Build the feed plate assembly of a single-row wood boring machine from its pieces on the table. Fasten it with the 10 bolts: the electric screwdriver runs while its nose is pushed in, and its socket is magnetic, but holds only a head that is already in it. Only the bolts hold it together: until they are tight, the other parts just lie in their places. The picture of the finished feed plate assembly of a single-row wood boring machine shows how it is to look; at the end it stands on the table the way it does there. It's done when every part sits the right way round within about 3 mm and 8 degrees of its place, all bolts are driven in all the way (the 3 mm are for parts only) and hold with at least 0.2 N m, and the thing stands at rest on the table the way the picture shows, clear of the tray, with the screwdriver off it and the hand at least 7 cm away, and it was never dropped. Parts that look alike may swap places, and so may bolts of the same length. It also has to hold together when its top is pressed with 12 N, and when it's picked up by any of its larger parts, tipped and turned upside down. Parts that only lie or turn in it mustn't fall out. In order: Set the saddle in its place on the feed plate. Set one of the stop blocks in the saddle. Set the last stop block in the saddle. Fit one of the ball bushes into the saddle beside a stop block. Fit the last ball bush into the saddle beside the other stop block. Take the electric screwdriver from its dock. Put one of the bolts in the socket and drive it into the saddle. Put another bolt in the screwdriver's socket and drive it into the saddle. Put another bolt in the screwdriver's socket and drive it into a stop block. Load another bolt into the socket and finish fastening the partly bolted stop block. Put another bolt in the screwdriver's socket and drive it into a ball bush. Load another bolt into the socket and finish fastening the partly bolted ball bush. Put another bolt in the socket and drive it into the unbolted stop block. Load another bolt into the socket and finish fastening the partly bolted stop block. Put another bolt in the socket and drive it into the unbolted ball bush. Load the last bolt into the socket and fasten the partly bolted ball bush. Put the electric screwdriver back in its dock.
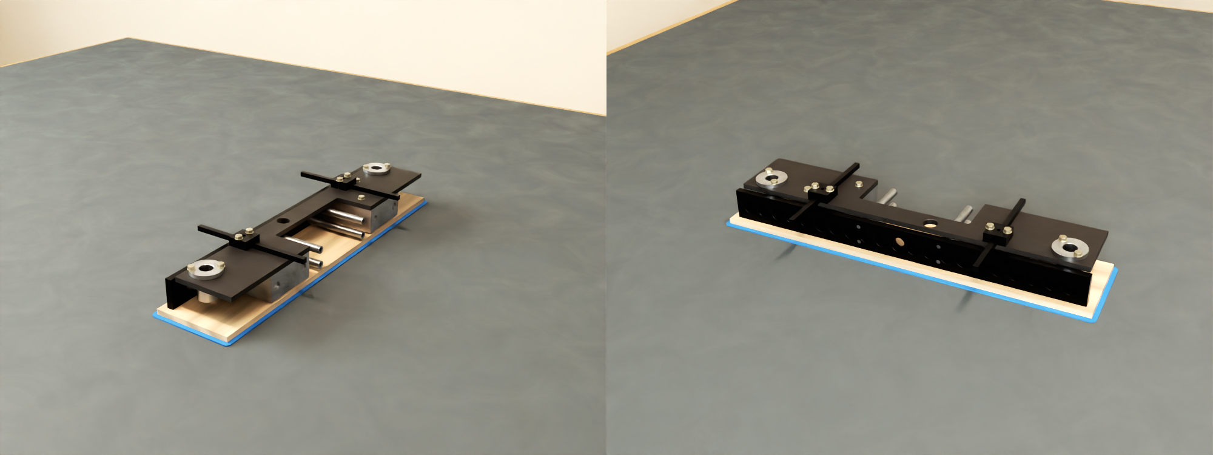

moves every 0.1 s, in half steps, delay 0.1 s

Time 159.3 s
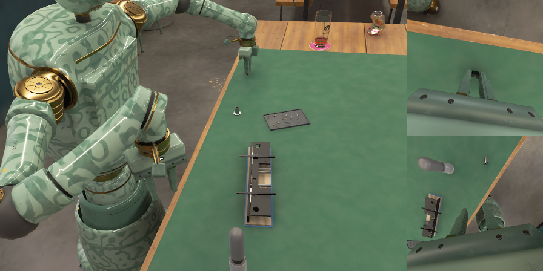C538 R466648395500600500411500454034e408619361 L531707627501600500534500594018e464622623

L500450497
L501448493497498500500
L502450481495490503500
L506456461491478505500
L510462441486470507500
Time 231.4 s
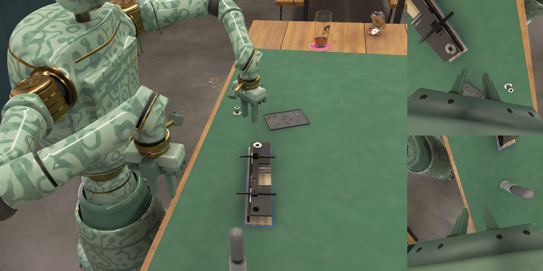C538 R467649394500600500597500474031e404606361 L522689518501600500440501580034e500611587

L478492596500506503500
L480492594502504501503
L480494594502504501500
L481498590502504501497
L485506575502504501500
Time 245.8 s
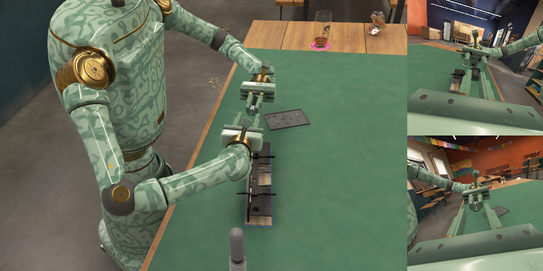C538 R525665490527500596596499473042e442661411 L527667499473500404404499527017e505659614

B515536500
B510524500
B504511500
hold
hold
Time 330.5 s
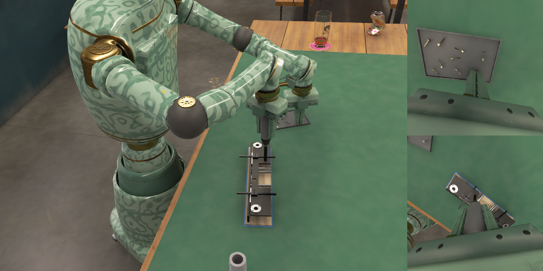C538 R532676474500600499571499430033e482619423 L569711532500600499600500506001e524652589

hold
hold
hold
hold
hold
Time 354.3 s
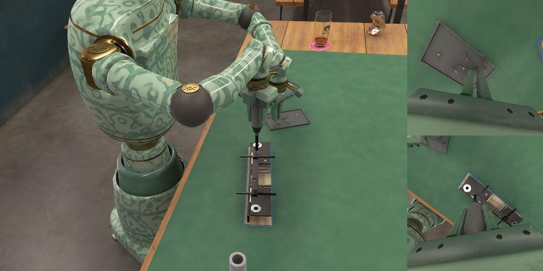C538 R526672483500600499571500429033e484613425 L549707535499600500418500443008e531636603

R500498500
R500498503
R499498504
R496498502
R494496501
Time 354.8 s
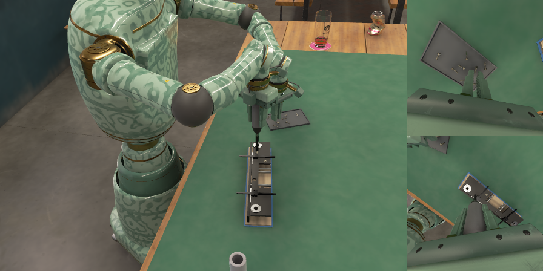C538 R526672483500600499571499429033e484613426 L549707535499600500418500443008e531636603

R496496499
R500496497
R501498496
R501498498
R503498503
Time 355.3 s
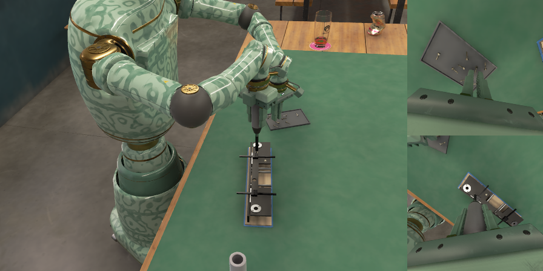C538 R526672483500600500571500429033e484613425 L549707535499600500418500443008e531636603

hold
R496498502
hold
hold
hold
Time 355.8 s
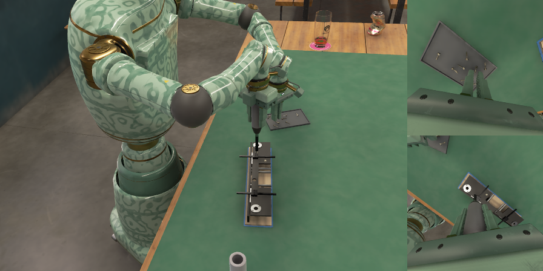C538 R526672483500600499571500429033e484613425 L549707535499600500418500443008e531636603

R500500500
R500502500
R499502502
R497502500
R497504500
R500504500
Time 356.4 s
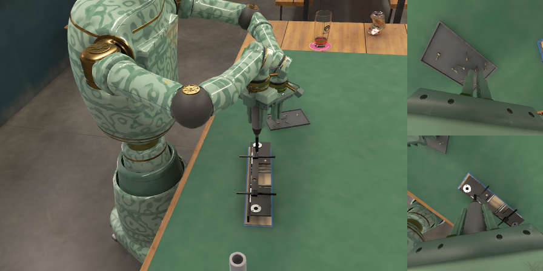C538 R526673483500600499571499429033e484614425 L549707535499600500418500443008e531636603

R500504500
R500506500
R500508500
R499508502
R500496500
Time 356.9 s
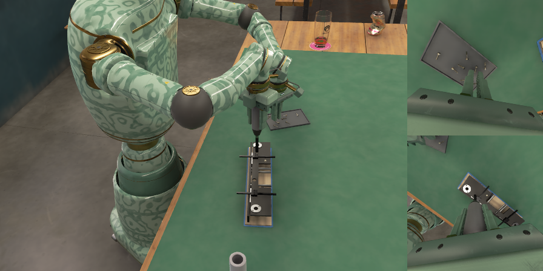C538 R526674483500600499571500429033e484614426 L549707535499600500418500443008e531636603

hold
hold
hold
hold
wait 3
R497502500
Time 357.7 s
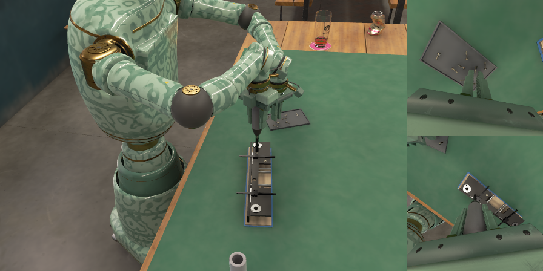C538 R526674483500600499571500429033e484614426 L549707535499600500418500443008e531636603

R497504500
hold
R500504500
hold
hold
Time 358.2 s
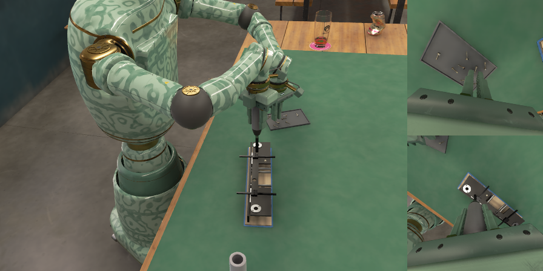C538 R526674483500600499571500429033e484614426 L549707535499600500418500443008e531636603

hold
R499504502
R499506502
hold
R498506499
L500500500
R500508500 L500504500500498500500
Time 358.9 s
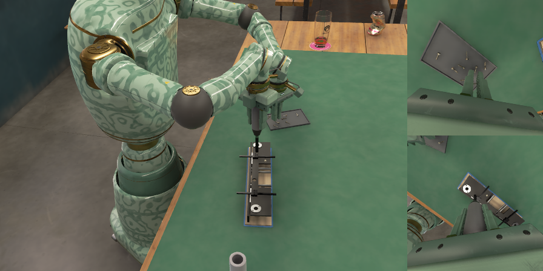C538 R526674483500600499571500429033e484614426 L549707535499600500418500443008e531636603

L500506500
L500508500500498500500
L500510500
L500510500
L500508500
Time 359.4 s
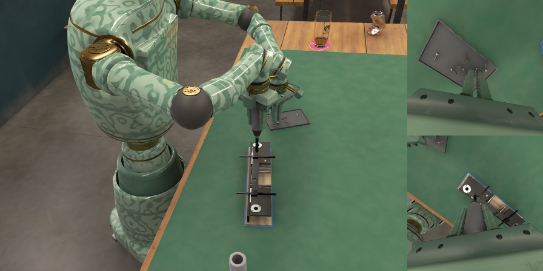C538 R526674483500600499571500429033e484615426 L549709535499600500419500441008e530638603

R500508500 L500504500
L500504500
L500504500
L500504500
L500506500
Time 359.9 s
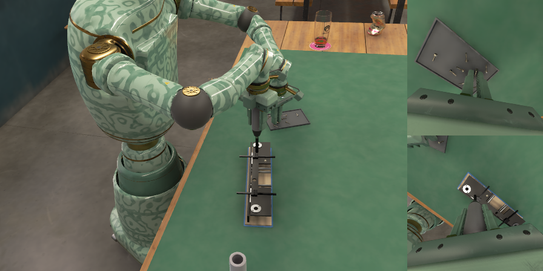C538 R526675483500600499571500429033e484615426 L549711535499600500419500441008e530638603

R500508500 L500500500
hold
hold
hold
hold
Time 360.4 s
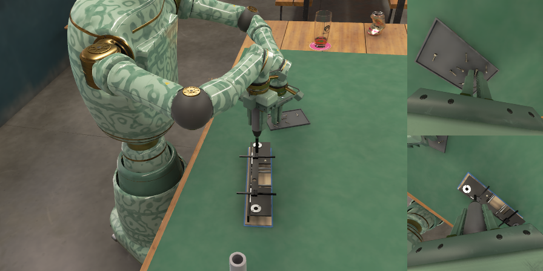C538 R526675483500600499571500429033e484615426 L549711535499600500419500441008e530638603

hold
hold
hold
L500500500500500500491
R498508499
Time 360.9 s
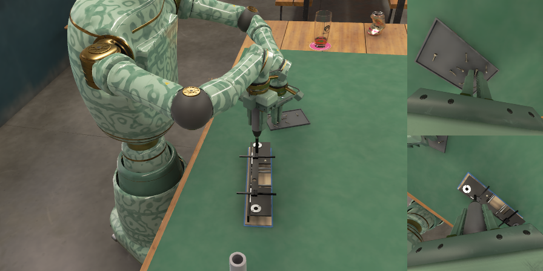C538 R526675483500600499571500429033e484615426 L549711535499600500419500441006e530638603

hold
hold
hold
hold
R500508500
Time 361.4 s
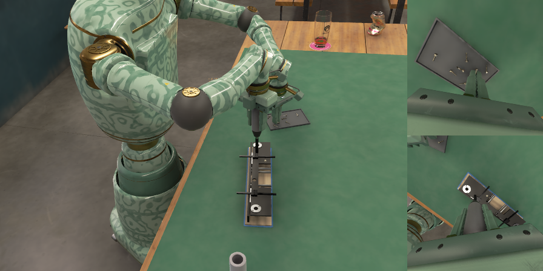C538 R526675483500600499571500429033e484615425 L549711535499600500419500441001e530638603

hold
hold
hold
hold
hold
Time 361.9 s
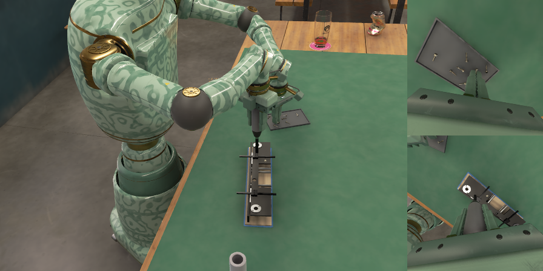C538 R526675483500600499571500429033e484615426 L549711535499600500419500441001e530638603

hold
R500508500
hold
hold
hold
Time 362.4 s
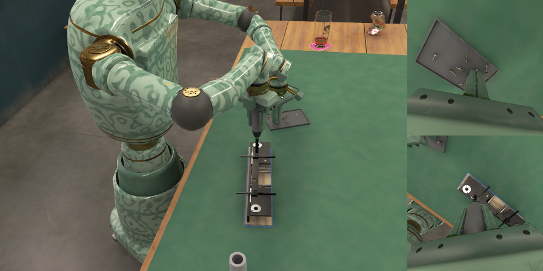C538 R526676483500600499571500429033e484615426 L549711535499600500419500441001e530638603

hold
hold
hold
Re500498500
hold
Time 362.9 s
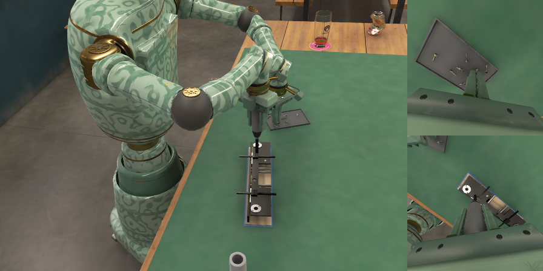C538 R526676483500600499571500429033e484615426 L549711535499600500419500441001e530638603

hold
R497508500
hold
R500508500
hold
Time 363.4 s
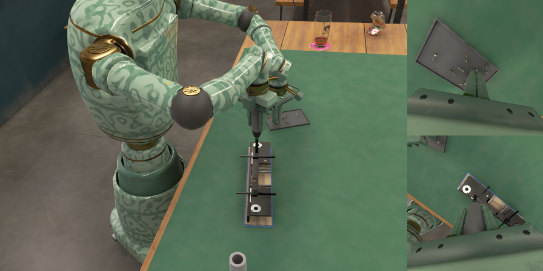C538 R526676483500600499571499429033e484615426 L549711535499600500419500441001e530638603

hold
hold
hold
R500506500500500500500
hold
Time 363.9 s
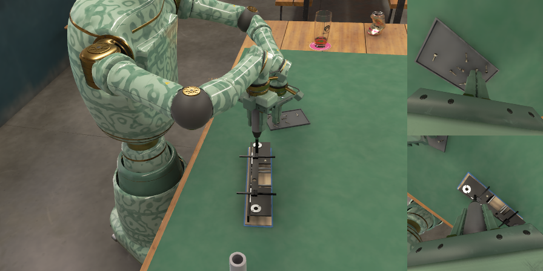C538 R526676483500600499571500430033e484615426 L549711535499600500419500441001e530638603

Re500496500
R498508499
hold
hold
hold
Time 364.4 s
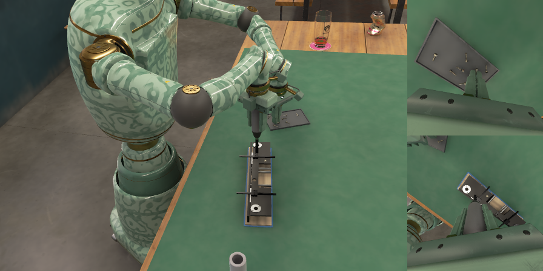C538 R526676483500600499571500430033e484614426 L549711535499600500419500441001e530638603

hold
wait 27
R500506500 L500498500
R499500502 L500490500
R499490502 L498478499498500499500
R499476502 L496464492492500494500
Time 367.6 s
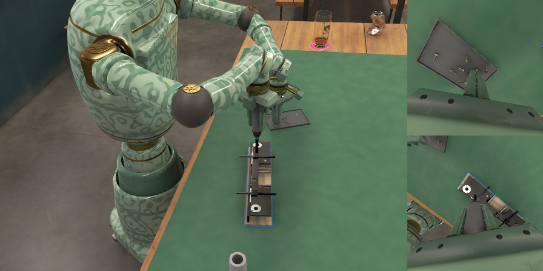C538 R526675483500600499571500430033e485613426 L549708535500600500419500441001e530637604

R501458506 L494454485482500488500
R503440515 L489456473463500475500
R508432525 L482460459447502464500
R514426537 L478460451434502454500
R517420545 L476458447427500451500
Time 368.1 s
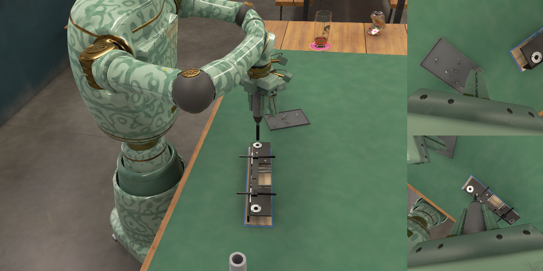C538 R528659488500600499571500430033e487602430 L545697526526589462419499442001e525641619

R518424548 L475456449427502451500
R519430546 L471454450428502449500e408602543
R519446546 L470454455431502452500e389616528
R517464545 L470454460434500454500e366620506
R516484547 L476464473445500460500e367604489
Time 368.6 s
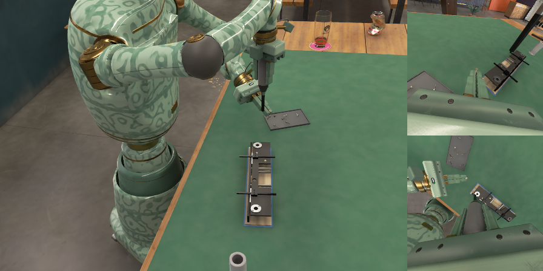C538 R534643501499600499571500429033e493591443 L538684513553531421417498444001e500667628

R513500547 L480476484460498470500
R511508537 L489490491477500484500
R508506525 L495498496492500494500
R503502515
hold
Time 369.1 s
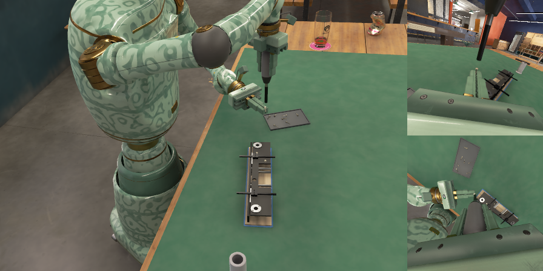C538 R537644510500600499571500430033e497591451 L536680510556507417417499444001e484677625

hold
hold
hold
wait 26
R496504502498500499500
R490512502495500496500
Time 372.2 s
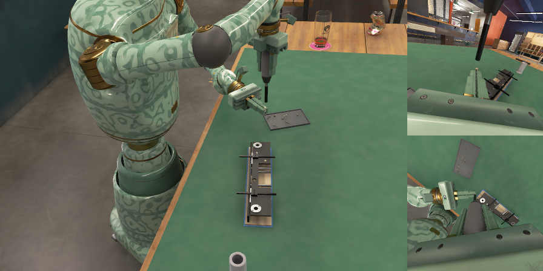C538 R536645511500600499571499430033e497592451 L536681510556507417417499444001e484677625

R490516502494500495500
R494512501
R497508500
R497506500
R497504500
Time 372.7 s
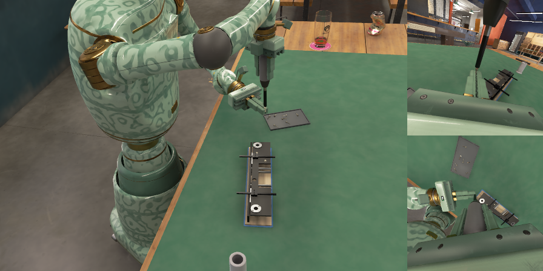C538 R535649511502600496571496430033e497593451 L536681510556507417417499444001e484677625

R498502499
R500504500
R500510500
R500512500 L499496502498500499500
R500510500
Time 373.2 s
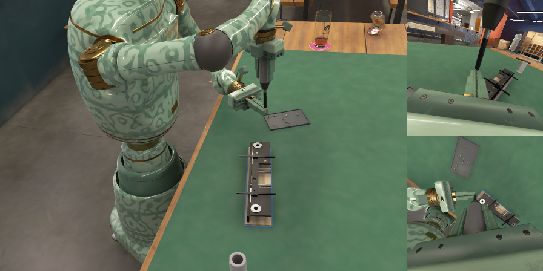C538 R535651511502600496571496430033e497594451 L536681510556508417417499444001e484677625

R498510499 L498492499
hold
hold
hold
R499502502
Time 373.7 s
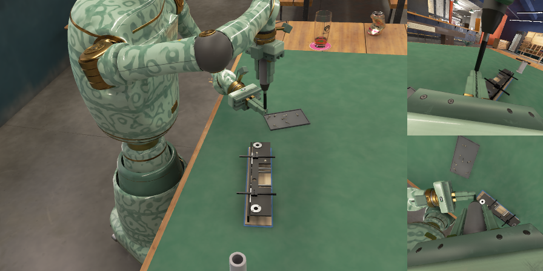C538 R535651511502600496571496430033e497594451 L536681510556508417417499444001e484677625

R499498502
R499496502
R497496500
hold
hold
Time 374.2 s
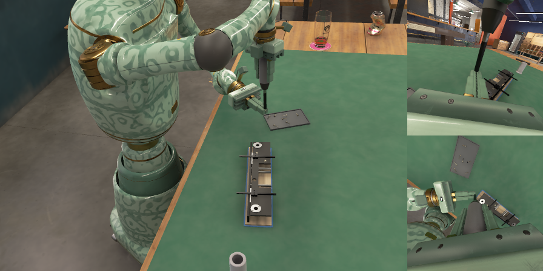C538 R535651511502600496571495430033e497594451 L536681510556507417417499444001e484678625

R500498500
hold
hold
hold
hold
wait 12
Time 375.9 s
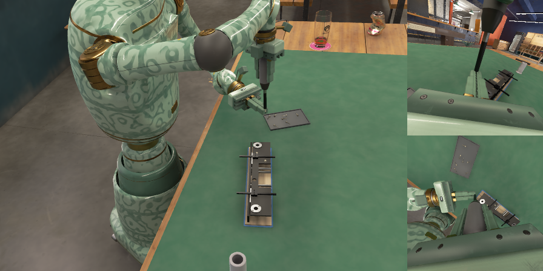C538 R535651511502600496571496430033e497594451 L536681510556507417417499444001e484678625

hold
hold
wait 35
L499500502500500500514
L499500502500500500511
hold
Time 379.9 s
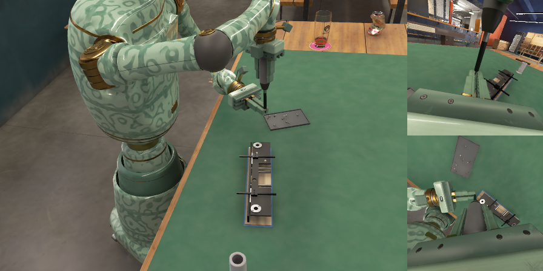C538 R535651511502600496571496430033e497594451 L536681510556507417417499444012e484678625

hold
R497496500
R498488499502500501500
R501478493503500503500 L497498503
R498472477503500503500 L495498506
R490476461503500503500 L491498511
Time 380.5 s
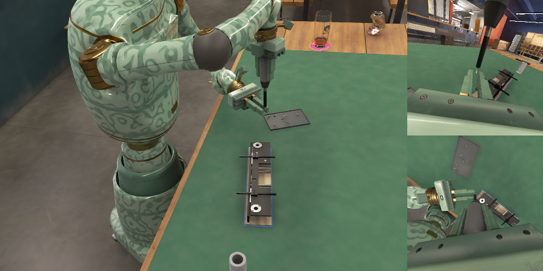C538 R535647508501600498571498429033e496592449 L536681511556507417417499444012e484677626

R482496444503500503500 L486494517502500501500
R476518431 L485492524506500502500
R473538426 L493498531521502506500
R471550428 L502504533535502513500
R474552437e469546443 L516512528552504519500
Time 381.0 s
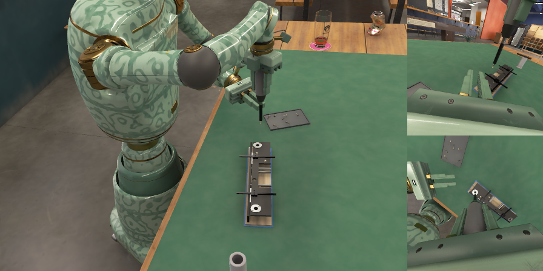C538 R529654490500600499571500429033e488598432 L534680518555522419417503445012e492668634

R476546447 L524518525562508522500
R483542460 L528522526567510526500e603416478
R489540476 L528522528571512530500
R494532488 L527518530574514532500
R497522495 L526516534576518536500
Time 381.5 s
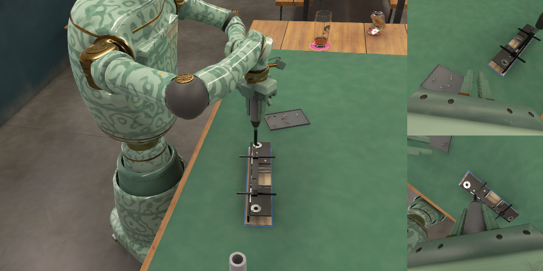C538 R525666481500600499571500429033e482607424 L541686526536577447410513458012e519646627

R498512499 L528512536574520539500
L532510537569520538500
R499498502 L539510537557518534503
L552512537541512523500
L564518539524506515493
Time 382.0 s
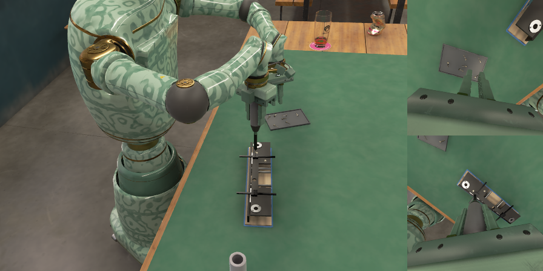C538 R525668481500600499571500429033e482608424 L552691536502600496402501478015e532630609

L571526540
L569532536
L558538530
L539542519
L518544510
